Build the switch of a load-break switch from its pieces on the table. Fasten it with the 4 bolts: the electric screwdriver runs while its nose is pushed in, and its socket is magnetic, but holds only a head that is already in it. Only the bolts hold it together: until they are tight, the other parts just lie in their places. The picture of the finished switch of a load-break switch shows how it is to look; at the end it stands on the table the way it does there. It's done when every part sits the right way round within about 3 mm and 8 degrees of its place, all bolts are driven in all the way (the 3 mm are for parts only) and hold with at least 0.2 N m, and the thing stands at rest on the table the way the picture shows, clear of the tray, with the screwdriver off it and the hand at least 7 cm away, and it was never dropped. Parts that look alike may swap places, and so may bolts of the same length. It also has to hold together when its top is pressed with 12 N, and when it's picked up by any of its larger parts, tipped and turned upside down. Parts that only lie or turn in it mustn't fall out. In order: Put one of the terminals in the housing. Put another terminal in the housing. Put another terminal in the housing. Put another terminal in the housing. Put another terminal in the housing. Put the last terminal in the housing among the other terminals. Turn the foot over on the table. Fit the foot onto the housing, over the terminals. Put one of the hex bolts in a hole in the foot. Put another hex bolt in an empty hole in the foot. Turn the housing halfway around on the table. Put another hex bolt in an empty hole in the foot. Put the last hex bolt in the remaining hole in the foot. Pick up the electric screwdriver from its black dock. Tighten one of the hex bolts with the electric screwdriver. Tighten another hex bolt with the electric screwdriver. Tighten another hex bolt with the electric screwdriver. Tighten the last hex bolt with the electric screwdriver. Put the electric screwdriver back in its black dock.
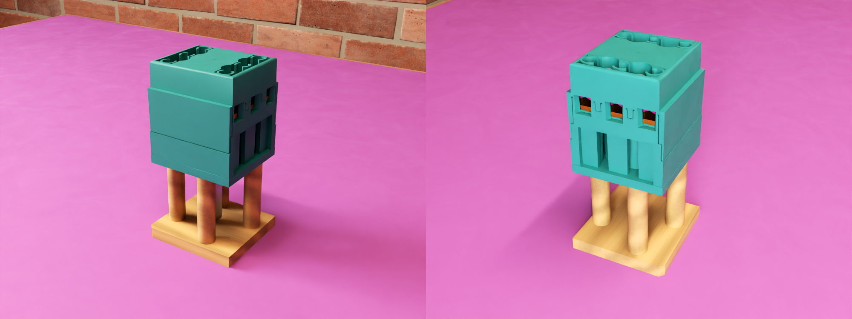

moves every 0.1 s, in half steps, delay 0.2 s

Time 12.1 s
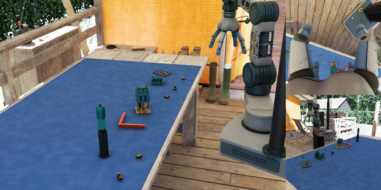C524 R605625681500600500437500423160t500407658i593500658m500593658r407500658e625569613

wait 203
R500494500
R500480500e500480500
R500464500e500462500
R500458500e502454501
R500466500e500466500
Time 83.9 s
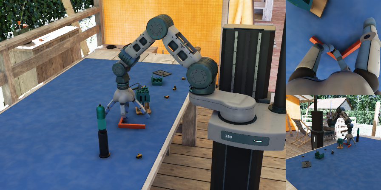C524 R474698637501600500486500401005t500489658i611500649m500513658r389500648e518580616

R496496499502500516500
R496496499502500516500
R494498501503500514500
R494498501501500513500
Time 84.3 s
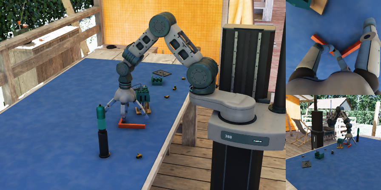C524 R472697637492600501486500401005t500489658i611500649m500513658r389500648e521578616

R499498502501500506500
R507500500499500497500
R514502497497500486500
R518500498497500479500
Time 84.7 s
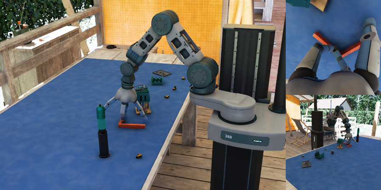C524 R471697637484599503486500401005t500489658i611500649m500513658r389500648e523576616

R516502498497500479500
R513508499498500484500
R508512498499500490500
R504514501
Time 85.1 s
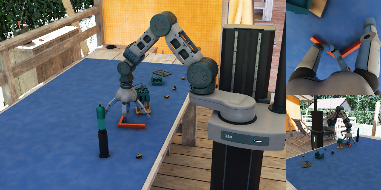C524 R475697637496600501486500401005t500489658i611500649m500513658r389500648e521578616

hold
R502504501
hold
hold
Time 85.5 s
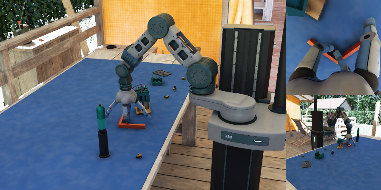C524 R476700637500600501486501401005t500489658i611500649m500513658r389500648e519580616

hold
Rt500502499m500496498
Rt500501500m500499500
Rt500499500m500501500
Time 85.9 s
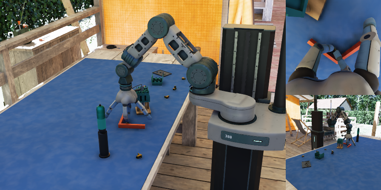C524 R476700637500600501486501401005t500489658i611500649m500513658r389500648e519580616

Rt500496500m500504500
Rt500493500i501500499m500505500r499500499
Rt500488499i507500495m500510499r493500495
Rt500492500i510500493m500507500r490500493
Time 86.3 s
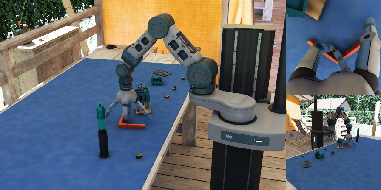C524 R476700637500600501486501401010t500486658i611500649m500515658r389500648e519580616

Ri510500492m500504500r490500493
Ri507500494r493500494
hold
hold
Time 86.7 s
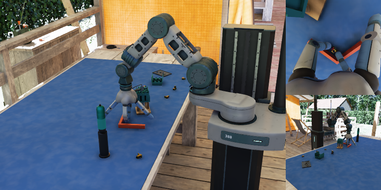C524 R476700637500600501486501401026t500477658i620500641m500523658r379500641e519580616

Ri502500498
Ri501500499r499500499
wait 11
R499500497500502500500
R498500496500506500500
R499500497
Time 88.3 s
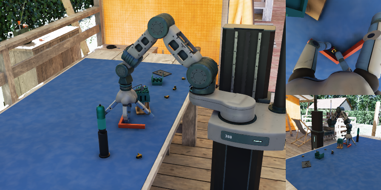C524 R476700637500600501486501401026t500477658i624500638m500523658r376500638e519580616

hold
hold
hold
hold
Rt500506500m500494500
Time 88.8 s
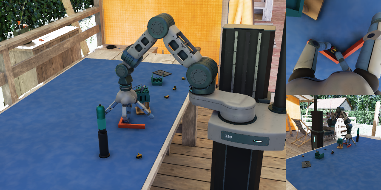C524 R476700636500600501483501401026t500477658i624500638m500523658r376500638e518580616

hold
Rt500506500m500494500
Rt500506500m500494500
Rt500506500m500494500
Rt500506500m500494500
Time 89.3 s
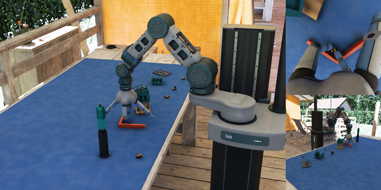C524 R476700636500600501483501401014t500483658i624500638m500517658r376500638e518580616

Rt500501499m500494499
Rt500503498i499500501m500495497
Rt500504497i496500504m500494496r503500502
Rt500506498i495500505m500495497r504500504
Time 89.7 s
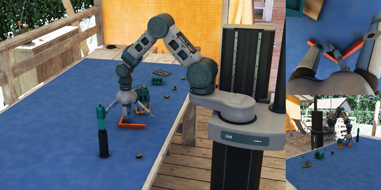C524 R476700637500600501483501401006t500487658i624500638m500512659r376500638e518580616

Rr506500505
Rr507500505
Rt500504498i498500502r505500504
Rm500494497r505500504
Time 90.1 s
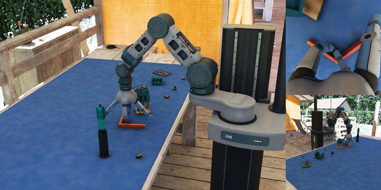C524 R476700636500600501483501401005t500488658i619500643m500512658r381500642e518580616

Rr504500503
hold
hold
hold
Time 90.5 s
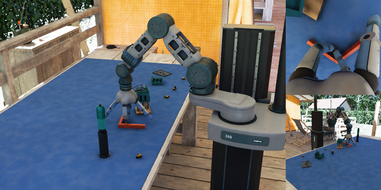C524 R476700636500600501483501401005t500489658i617500644m500513658r388500647e518580616

R500496500
R501482498
R501464498
R500446500
R498428499e537470491
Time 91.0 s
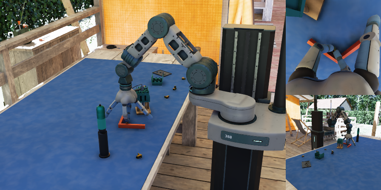C524 R476698636500600501483501401005t500489658i617500644m500513658r388500648e519579616

R498412496
R501400496
R501394498
R507398512498496499500
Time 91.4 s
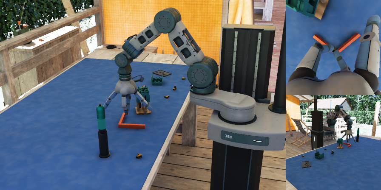C524 R476684636500600501483501401005t500489658i617500644m500513658r388500648e527573613

R523412537498490499500
R538436562498484499500
R547466580498478499500
R548490586498476499500
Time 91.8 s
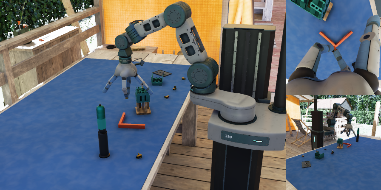C524 R478664639500600501487501401005t500489658i617500644m500513658r388500648e536567610

R543500580500476500500
R537502563500480500500
R527500545501486498500
R519500529503492499500
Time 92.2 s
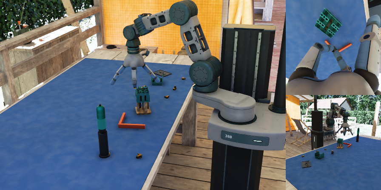C524 R487659655500600500503500400005t500489658i617500644m500512658r388500648e542567618

hold
R503500502
R500500500500500500500t500503499
hold
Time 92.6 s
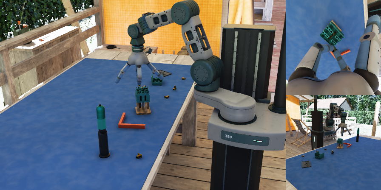C524 R492660662500600500510500401005t500489658i617500644m500512658r388500648e544567621

hold
Rt500504498
Rm500494497
hold
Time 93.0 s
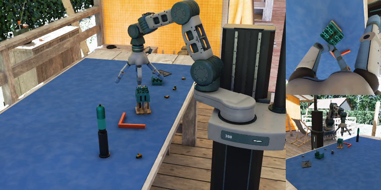C524 R492660662500600500510500401005t500488658i617500644m500512658r388500648e544567621

hold
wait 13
R499500504498500503500
R501502520493500514500
R504506541489498527500
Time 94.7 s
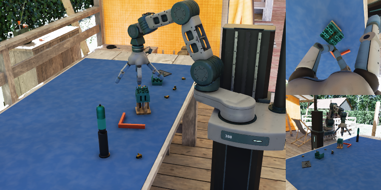C524 R491660662500600500510500401005t500488658i617500644m500512658r388500648e544567621

R504508558484498538500
R504512563482498541500
R504514551485500536500
R504516534489500527500
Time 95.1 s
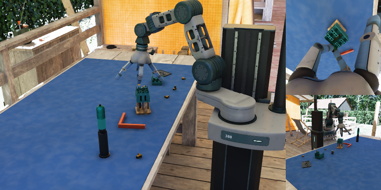C524 R491661669484599494512496401005t500488658i617500644m500512658r388500648e549568628

R503520514494500516500
R501522506
R500514500
hold
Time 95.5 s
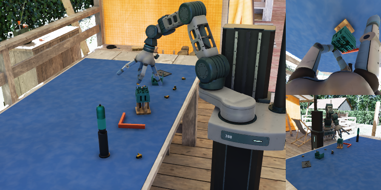C524 R491664676467593486513490401005t500489658i617500644m500512658r388500648e554571639

hold
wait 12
R498502499
R497504498
R497506498500498500500
